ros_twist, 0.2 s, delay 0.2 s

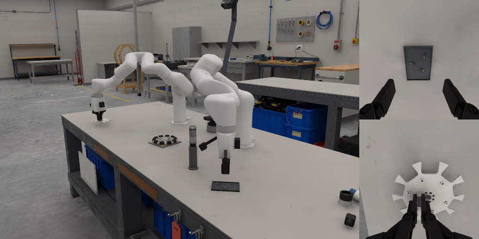R 558 -650 821, 1 0 -100, -98 -21 -1, 7. L 494 676 852, -1 -1 -100, -68 -74 1, 88. Camera 1298 1583 1344, -53 -82 -24, -84 55 -2

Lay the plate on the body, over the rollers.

right_twist: {linear: {x: -0.055, y: 0.211, z: 0.031}, angular: {x: -0.03, y: 0.00, z: 0.49}}
right_gripper: {position: 0.000}
left_twist: {linear: {x: 0.001, y: -0.001, z: 0.000}, angular: {x: 0.00, y: 0.00, z: 0.00}}
left_gripper: {position: 0.088}
